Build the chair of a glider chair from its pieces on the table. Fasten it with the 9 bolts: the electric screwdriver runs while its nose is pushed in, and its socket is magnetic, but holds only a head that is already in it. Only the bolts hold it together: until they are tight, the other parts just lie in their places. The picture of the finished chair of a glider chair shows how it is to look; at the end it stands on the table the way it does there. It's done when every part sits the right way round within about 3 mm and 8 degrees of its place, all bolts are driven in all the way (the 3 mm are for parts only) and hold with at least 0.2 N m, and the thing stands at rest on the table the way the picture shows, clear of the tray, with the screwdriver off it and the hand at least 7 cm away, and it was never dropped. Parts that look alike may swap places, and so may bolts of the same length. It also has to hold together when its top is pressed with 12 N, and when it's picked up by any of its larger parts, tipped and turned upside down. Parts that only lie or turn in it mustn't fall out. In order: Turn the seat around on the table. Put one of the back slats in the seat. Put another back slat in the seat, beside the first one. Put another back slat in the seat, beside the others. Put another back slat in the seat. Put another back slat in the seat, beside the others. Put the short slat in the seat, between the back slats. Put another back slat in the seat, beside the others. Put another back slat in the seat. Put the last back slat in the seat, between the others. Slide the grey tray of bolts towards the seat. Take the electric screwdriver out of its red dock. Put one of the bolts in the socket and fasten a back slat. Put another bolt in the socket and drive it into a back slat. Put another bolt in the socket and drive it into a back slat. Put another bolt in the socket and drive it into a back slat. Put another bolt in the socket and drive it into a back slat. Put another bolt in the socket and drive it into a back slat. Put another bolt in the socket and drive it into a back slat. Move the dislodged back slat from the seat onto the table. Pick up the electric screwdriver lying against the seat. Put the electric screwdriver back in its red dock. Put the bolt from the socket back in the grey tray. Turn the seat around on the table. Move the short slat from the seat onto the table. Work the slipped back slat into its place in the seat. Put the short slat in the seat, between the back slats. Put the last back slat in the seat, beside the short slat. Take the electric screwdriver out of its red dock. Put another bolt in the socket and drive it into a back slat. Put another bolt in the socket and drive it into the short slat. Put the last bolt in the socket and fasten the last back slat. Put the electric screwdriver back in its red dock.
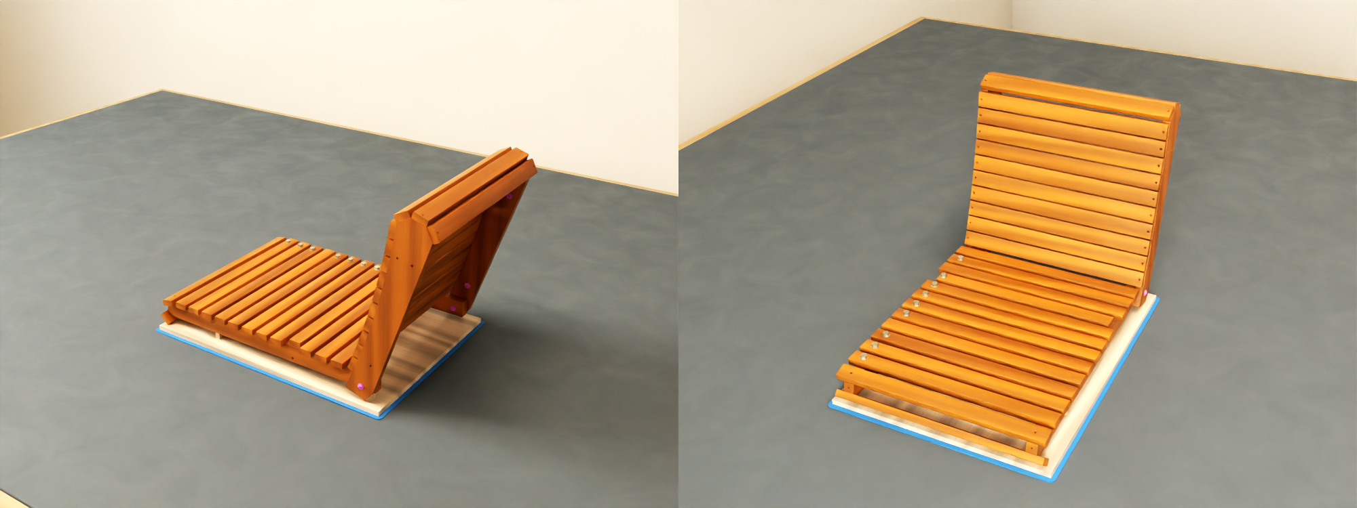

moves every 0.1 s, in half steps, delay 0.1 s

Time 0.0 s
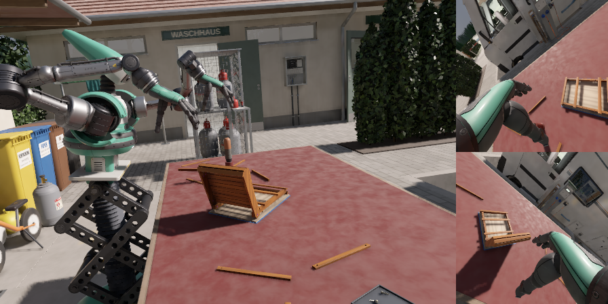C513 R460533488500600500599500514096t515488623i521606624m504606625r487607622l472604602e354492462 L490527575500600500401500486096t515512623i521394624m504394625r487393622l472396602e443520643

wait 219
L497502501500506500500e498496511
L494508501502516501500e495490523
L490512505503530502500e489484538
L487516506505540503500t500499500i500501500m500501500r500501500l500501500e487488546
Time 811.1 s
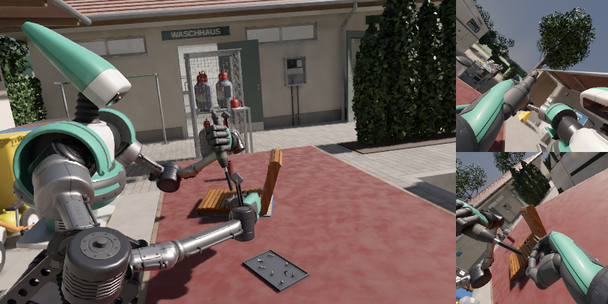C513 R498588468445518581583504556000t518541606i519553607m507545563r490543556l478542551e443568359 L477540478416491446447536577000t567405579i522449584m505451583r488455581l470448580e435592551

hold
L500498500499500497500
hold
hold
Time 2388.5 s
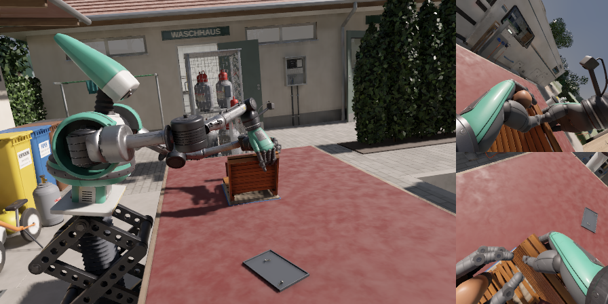C513 R532580539498588547548542423000t527548623i520569623m503553627r488553620l472603603e472535466 L537569549490502400401503510022t515475625i521437626m504437625r487437621l472436609e434582606

Rm502480489
Rr500501501
hold
hold
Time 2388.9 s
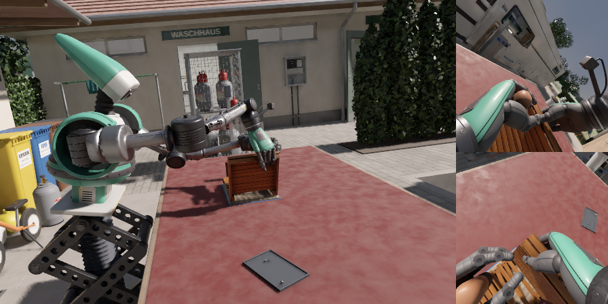C513 R532580539499588547547542422000t526548624i520569623m503553627r488552620l472603603e472535466 L537569549490501400400503510021t515473625i521437626m504437625r487437621l472435609e434582606

Rm503481490
Rt496540474r500499500
hold
hold
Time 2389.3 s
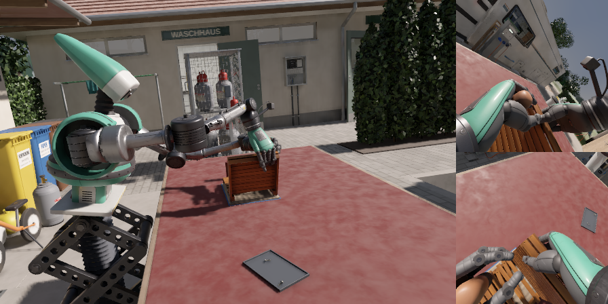C513 R532580539499589546548541422000t527548624i520569623m502553627r487555621l472603603e472535466 L537569549491501400400502509021t515473625i521437626m504437625r487437621l472435609e434582606

Rr500499499
hold
hold
Rr501496499
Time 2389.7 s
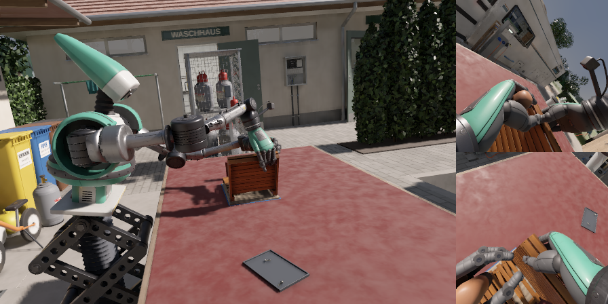C513 R532580539499589547548542422000t526548624i520570623m502553627r487556621l472603603e472535466 L537569549491501400400502510021t516474625i521437626m504437625r487437621l472435609e434582606

Rr501496499
hold
Rr501498499
Rr501499499
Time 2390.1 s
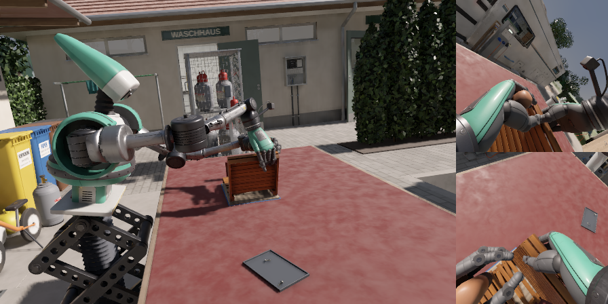C513 R532580539498588547548542423000t526547624i520570623m502552627r487555621l472603603e472535466 L537569549490501400400502510021t515473625i521437626m504437625r487437621l472436609e434582606

hold
Rr501497499
Rr501495498
hold
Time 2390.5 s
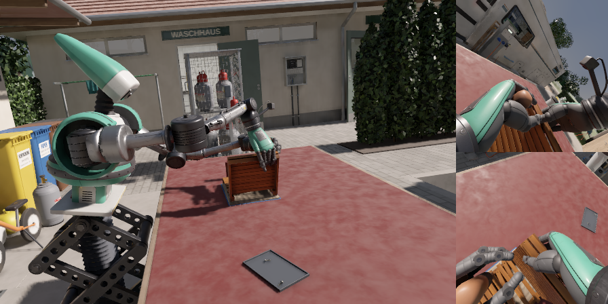C513 R532580539498588547548542423000t526548624i520569622m502553627r487556621l472603603e472535466 L537569549490501400401503510022t516474625i521437626m504437625r487437621l471436609e434582606

hold
hold
hold
hold
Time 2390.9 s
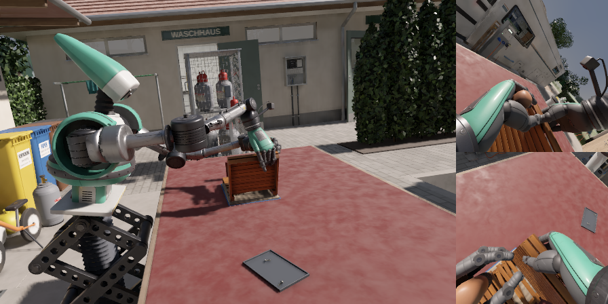C513 R532580539498588547548542423000t526547624i520569623m502552627r487555620l472603603e472535466 L537569549490501400400502510021t515473625i521437626m504437625r487437621l472436609e434582606

Rm503484491
Rm503481491
Rm503482491r501497499
hold
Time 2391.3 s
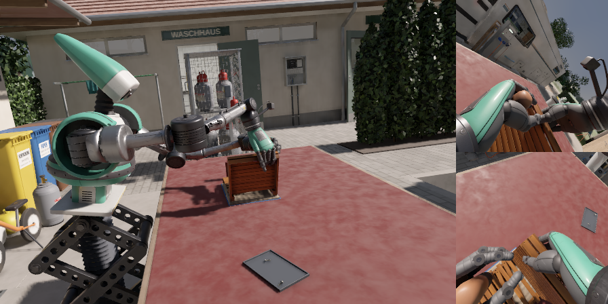C513 R532580539498589546548541423000t526547624i520569623m503552627r488555620l472603603e472535466 L537569549491501400400502509021t515473625i521437626m504437625r487437621l472435609e434582607

Rm503481490
hold
hold
hold
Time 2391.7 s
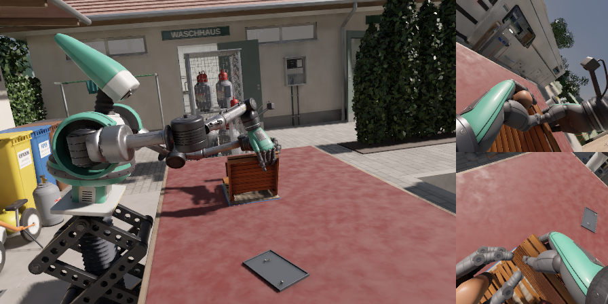C513 R532580539498588547548542422000t526547624i520569623m503553627r488554620l472603603e472535466 L537569549491501400400502509020t515472625i521437626m504437625r487437621l472435609e434582606

hold
hold
hold
hold
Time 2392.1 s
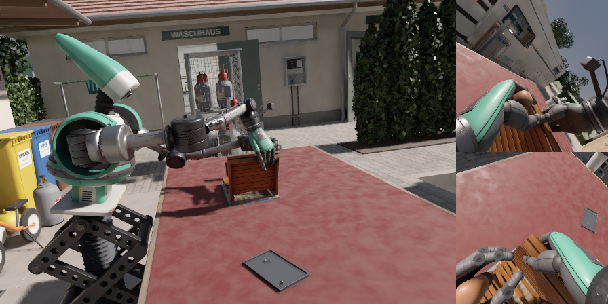C513 R532580539499588547548542422000t526547624i520569623m502552627r488555620l472603603e472535466 L537569549491501400400502509021t516473625i521437626m504437625r487437621l472435609e434582606

hold
hold
hold
hold
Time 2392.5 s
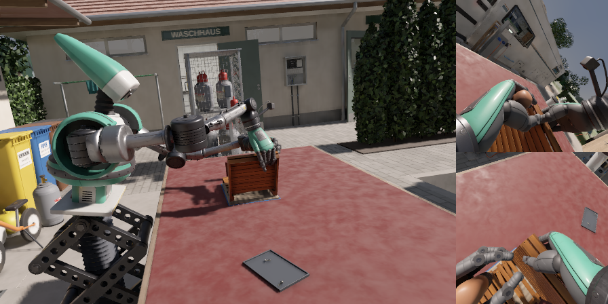C513 R532580539498588547547542423000t526547624i520569622m502552627r487555620l472603603e472535466 L537569549490501400400502510021t516473625i521437626m504437625r487437621l472435609e434582606

hold
hold
hold
hold
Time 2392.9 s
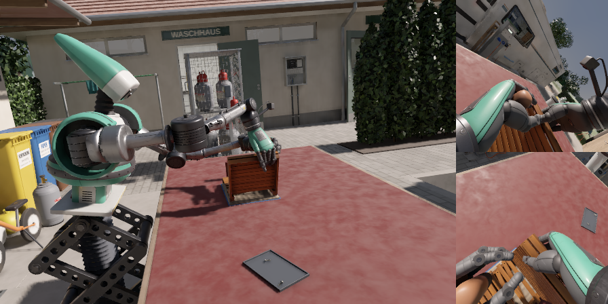C513 R532580539499589546548541422000t526547624i520569622m502552627r487555621l472603603e472535466 L537569549490501400401503510022t515474625i521437626m504437625r487437621l471436609e434582606

hold
hold
hold
hold
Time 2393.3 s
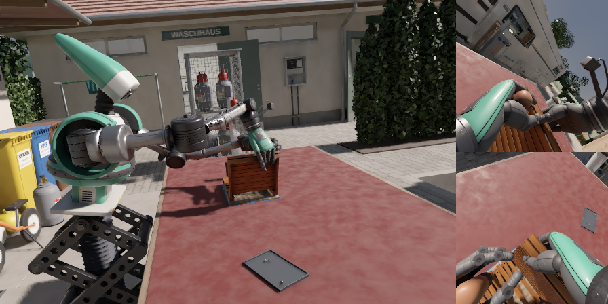C513 R532580539499589546548541422000t526547624i520569622m502552627r487555620l472603603e472535466 L537569549491501400400502509020t515472625i521437626m504437625r487437621l472435609e434582607

hold
hold
hold
hold
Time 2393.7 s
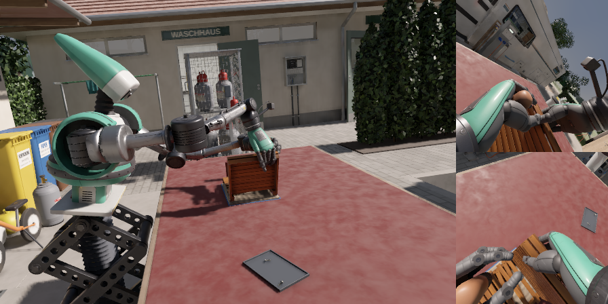C513 R532580539498588547548542423000t526547624i520569623m502552627r487556621l472603603e472535466 L537569549491501400400502509021t515473625i521437626m504437625r487437621l472435609e434582607

hold
hold
hold
hold
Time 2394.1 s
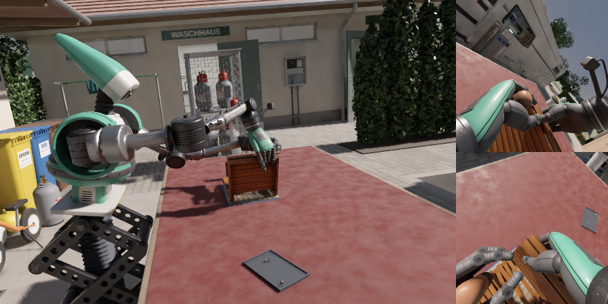C513 R532580539498588547548542423000t526547624i520569623m502552627r487556621l472603603e472535466 L537569549491501400400502509021t516473625i521437626m504437625r487437621l472435609e434582606

hold
hold
hold
Rm503484491
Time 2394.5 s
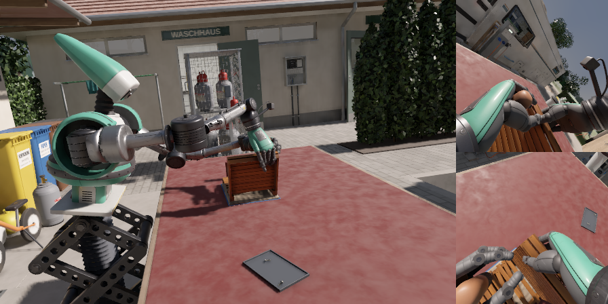C513 R532580539498588547548542423000t526547624i520569623m502552627r487556621l472603603e472535466 L537569549491501400400502510021t516473625i521437626m504437625r487437621l472436609e434582606

Rm503482490
hold
hold
Rr500499500
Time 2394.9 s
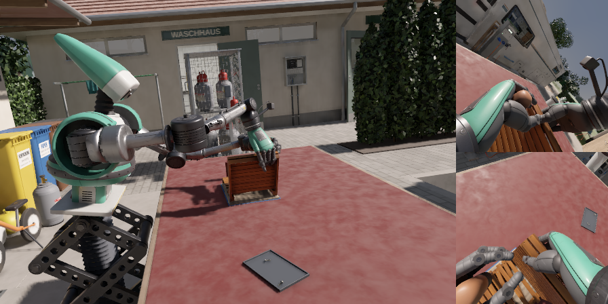C513 R532580539498589546548541422000t526547624i520569623m503553627r488552620l472603603e472535466 L537569549490501400400503510021t515474625i521437626m504437625r487437621l472436609e434582606

hold
Rm502480490
Rr499502501
hold
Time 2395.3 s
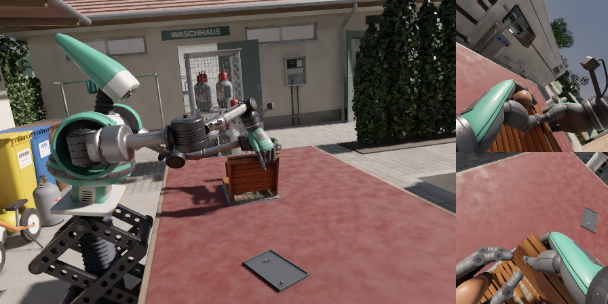C513 R532580539498589546548542423000t526547624i520569622m504553627r488552620l472603603e472535466 L537569549491501400400502509020t515472625i521437626m504437625r487437621l472435609e434582607

hold
Rr500502500
hold
Rr501500500
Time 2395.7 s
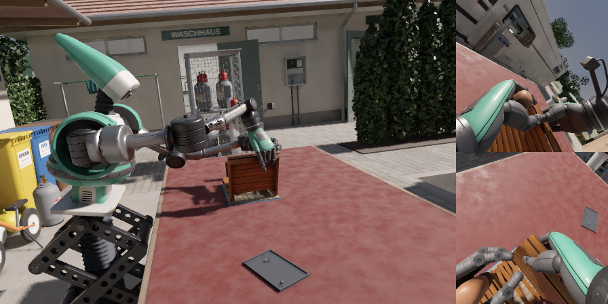C513 R532580539498588547547542423000t526548624i520569623m503553627r488554620l472603603e472535466 L537569549491501400400502509021t515473625i521437626m504437625r487437621l472435609e434582606

Rr501497499
hold
hold
hold
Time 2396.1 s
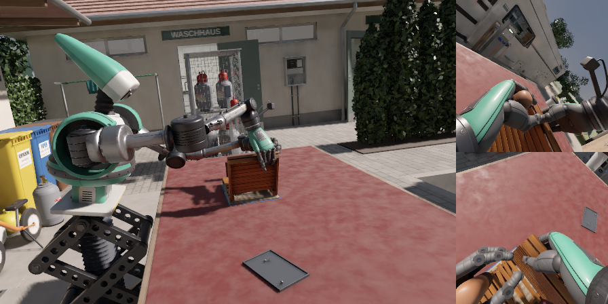C513 R532580539498588547547542423000t526547624i520569622m503553627r488555621l472603603e472535466 L537569549491501400400502509020t516473625i521437626m504437625r487437621l472435609e434582606

hold
Rr500497499
hold
hold
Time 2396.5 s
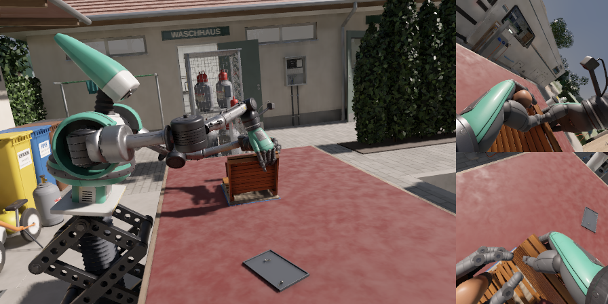C513 R532580539498588547547542423000t526547624i520569623m503553627r488554620l472603603e472535466 L537569549491502400400503509022t516474625i521437626m504437625r487437621l472436609e434582606

Rr500500501
Rt496540473m503483490r500502501
Rt496541474m503481490r500503501
Rr500504501
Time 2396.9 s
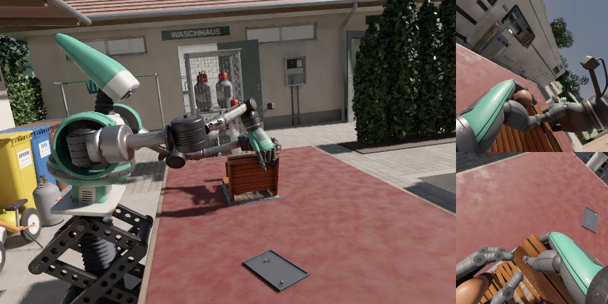C513 R532580539498588547548542423000t526547624i520569623m502553627r488553620l472603603e472535466 L537569549490502400400502510021t515474625i521437626m504437625r487437621l472435609e434582606

Rr500501500
Rr501496499
Rr501494498
hold
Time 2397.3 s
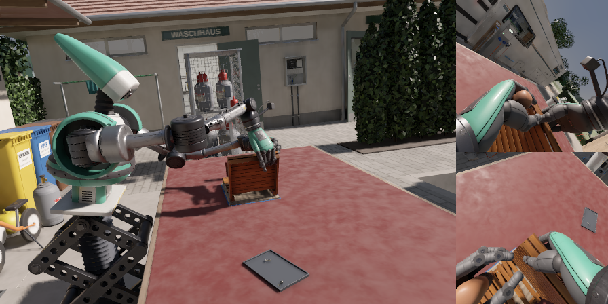C513 R532580539498588547548542422000t526548624i520569623m502553627r487557621l472603603e472535466 L537569549491501400400502509020t515472625i521437626m504437625r487437621l472435609e434582607

Rr501497499
hold
Rr500499499
Rr500498499
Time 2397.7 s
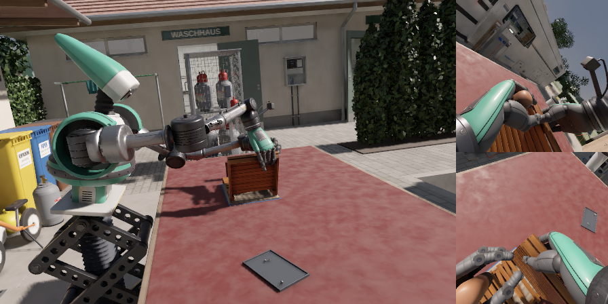C513 R532580539498589547547542422000t526548624i520570623m502553627r488556621l472603603e472535466 L537569549491501400400502509021t515473625i521437626m504437625r487437621l472435609e434582607

hold
Rr501496499
Rr501497499
Rr501498499
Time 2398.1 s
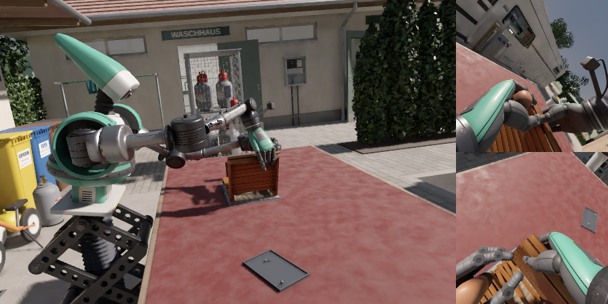C513 R532580539499589546548541422000t526548624i520569623m502553627r487555621l472603603e472535466 L537569549491501400400502509021t515473625i521437626m504437625r487437621l472435609e434582606

hold
hold
Rr500497499
hold
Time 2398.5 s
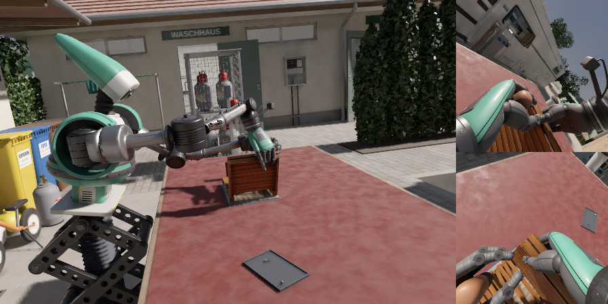C513 R532580539498589547548542422000t526548624i520569623m502553627r488555621l472603603e472535466 L537569549491501400400502509021t516474625i521437626m504437625r487437621l472436609e434582606

Rr501496499
Rr501500500
Rt497540473m503483490r500502501
Rm503480490
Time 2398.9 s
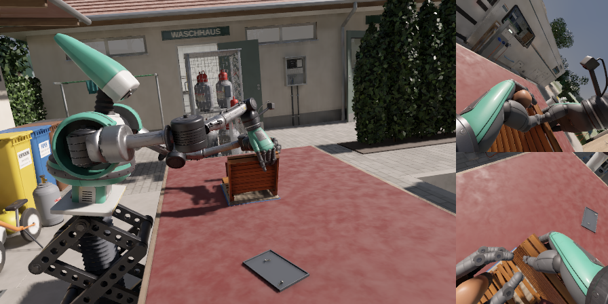C513 R532580539498588547547542423000t526548624i520569623m502553627r488553620l472603603e472535466 L537569549491501400400502510021t515473625i521437626m504437625r487437621l472436609e434582606

Rm503482490r500499500
Rr500499499
Rt496540474m503480490
Rt497540474r500501500
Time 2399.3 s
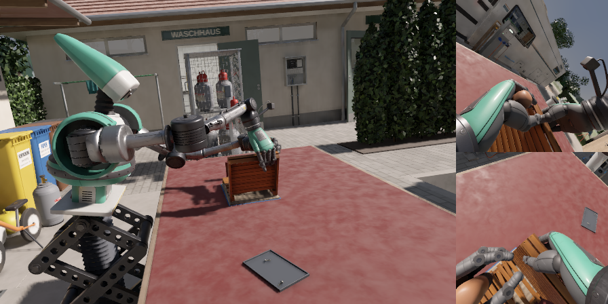C513 R532580539499588547548542422000t526548624i520570623m502553627r488554620l472603603e472535466 L537569549491501400400502509020t515473625i521437626m504437625r487437621l472435609e434582607

Rr501498500
Rr501497499
Rr501498499
Rr501498499
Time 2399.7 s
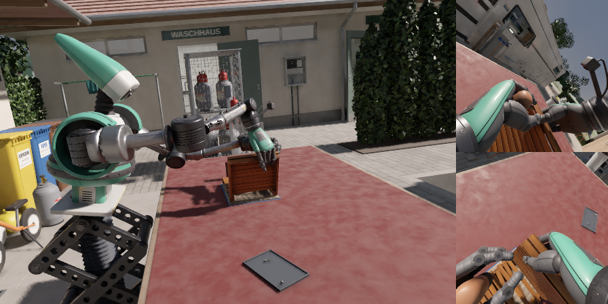C513 R532580539499588547548542423000t526548624i520569622m502553627r487555621l472603603e472535466 L537569549491501400400502509020t516473625i521437626m504437625r487437621l472435609e434582607

Rr501496499
hold
hold
Rr501497499
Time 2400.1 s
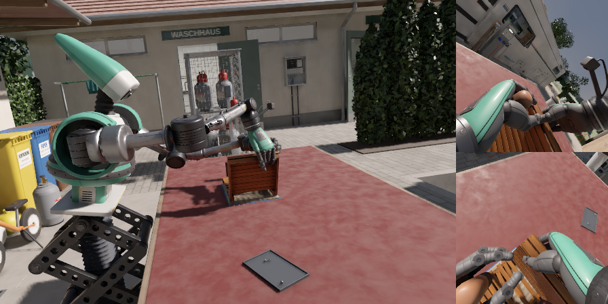C513 R532580539498588547548542423000t526547624i520569623m502552627r487555621l472603603e472535466 L537569549491501400400502509021t516473625i521437626m504437625r487437621l472435609e434582606

Rr501498499
hold
Rr501497499
hold
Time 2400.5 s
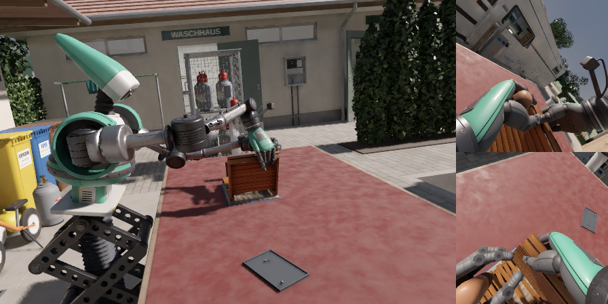C513 R532580539499589546548541422000t526547624i520569622m502552627r487556621l472603603e472535466 L537569549491501400400502509021t516473625i521437626m504437625r487437621l472435609e434582606

Rr501495498
Rr501496498
hold
Rr501496499
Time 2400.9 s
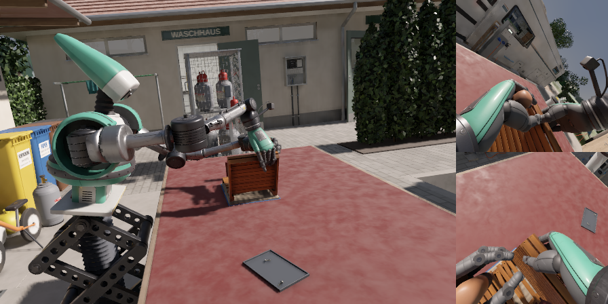C513 R532580539499589546548541422000t526547624i520569622m502552627r487555621l472603603e472535466 L537569549490501400400503510021t516474625i521437626m504437625r487437621l471436609e434582606

Rm503482491
Rm503482490
Rm503481490r501497499
Rm502480489r500502501
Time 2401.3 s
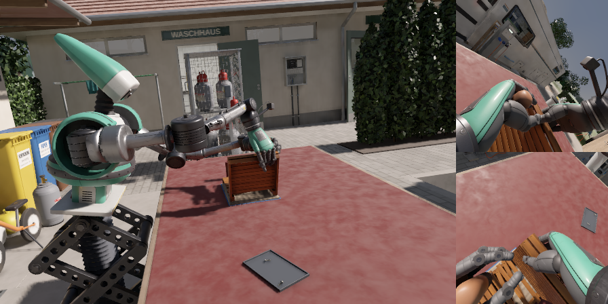C513 R532580539498589546548541422000t526548624i520569622m503553628r488552620l472603603e472535466 L537569549491501400400502509020t515473625i521437626m504437625r487437621l472435609e434582606

Rr500503501
hold
hold
Rr500498499
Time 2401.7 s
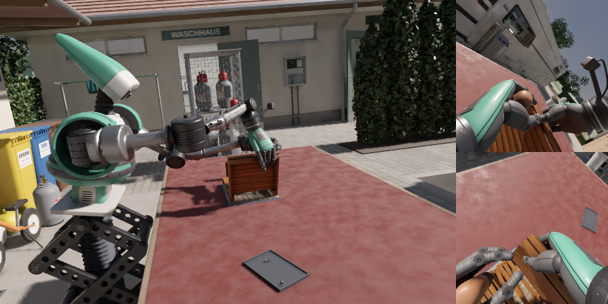C513 R532580539498588547547542423000t526547624i520569622m503553627r488554621l472603603e472535466 L537569549491501400400502509020t515472625i521437626m504437625r487437621l472435609e434582606

hold
hold
Rt496540474m502482490
Rm502480490
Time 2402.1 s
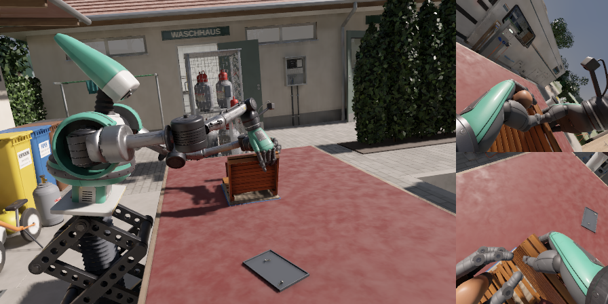C513 R532580539498588547547542423000t526548624i520569622m503554628r488553620l472603603e472535466 L537569549491501400400502509021t516473625i521437626m504437625r487437621l472435609e434582606

hold
hold
hold
hold
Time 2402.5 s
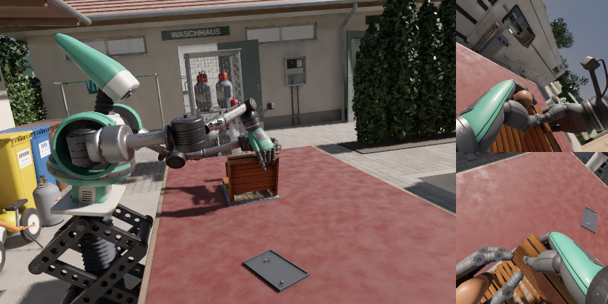C513 R532580539498588547547542423000t526547624i520569622m503554628r488553620l472603603e472535466 L537569549491501400400502509020t516473625i521437626m504437625r487437621l472435609e434582606

hold
hold
hold
hold
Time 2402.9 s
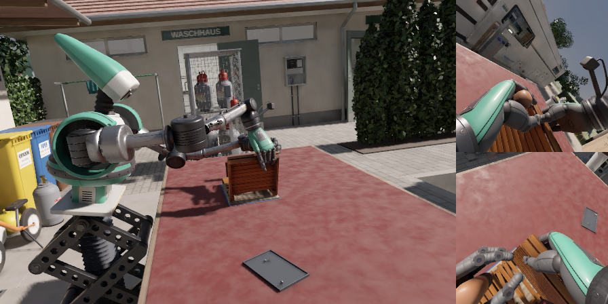C513 R532580539499588547548542423000t525547624i520569623m503554628r488553620l472603603e472535466 L537569549490501400400502510022t516474625i521437626m504437625r487437621l471436609e434582606

Rm502480489
hold
hold
hold
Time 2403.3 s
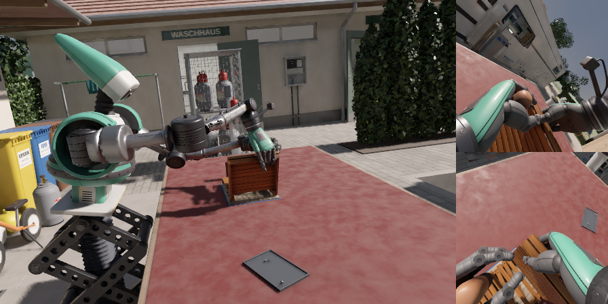C513 R532580539499588547548542423000t525547624i520569622m503554628r488553620l472603603e472535466 L537569549491501400400502509021t515473625i521437626m504437625r487437621l472435609e434583607

hold
Rm502482490
Rm502480490
hold
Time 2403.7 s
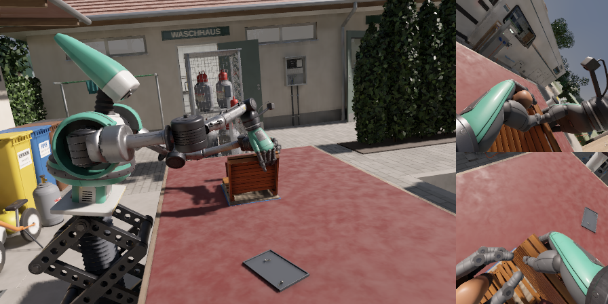C513 R532580539499588547547542422000t525547624i520569623m503553627r488553620l472603603e472535466 L537569549491501400400501509020t515473625i521437626m504437625r487437621l472435609e434582607

Rr500501500
hold
hold
Rr500498500
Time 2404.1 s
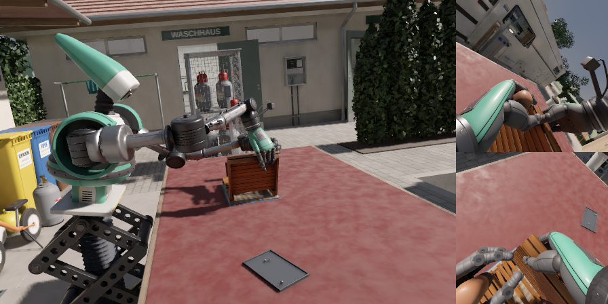C513 R532580539498588547547542423000t525547624i520569623m503553628r488553620l472603603e472535466 L537569549491501400400502509021t515473625i521437626m504437625r487437621l472435609e434582607

hold
hold
Rr500503501
Rr499505502
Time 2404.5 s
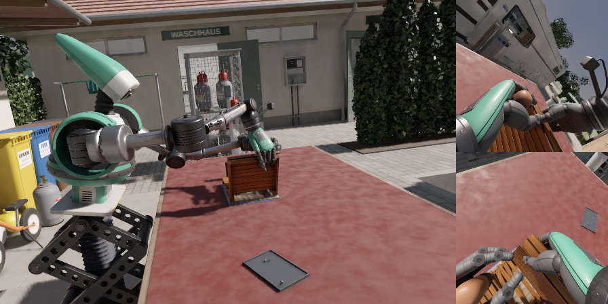C513 R532580539499588547548542423000t525547624i520569622m503553628r488552620l472603603e472535466 L537569549491501400400502509021t516473625i521437626m504437625r487437621l472435609e434582606

hold
Rm502480489r500500499
Rr500499499
Rr501498499
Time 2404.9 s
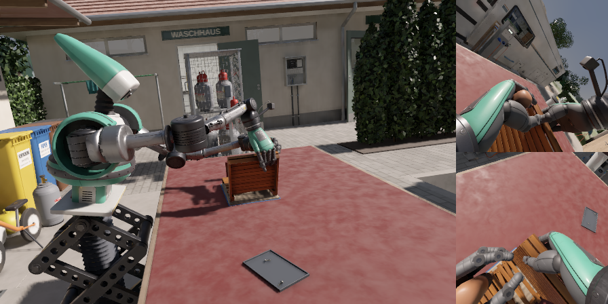C513 R532580539498588547547542423000t525547624i520569623m503554628r487556621l472603603e472535466 L537569549491501400400503510022t516475625i521437626m504437625r487437621l471436609e434582606

Rr500497499
hold
hold
Rr500501501
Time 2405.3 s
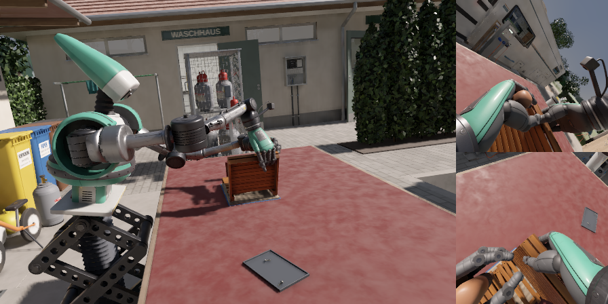C513 R532580539499589547548542422000t525547624i520569622m504553627r488552620l472603603e472535466 L537569549491501400400502509021t515473625i521437626m504437625r487437621l472435609e434582606

Rm502483490r500502501
Rm502480490 L489500498
Rr500502501 L475502512
Rm503481491 L464504519
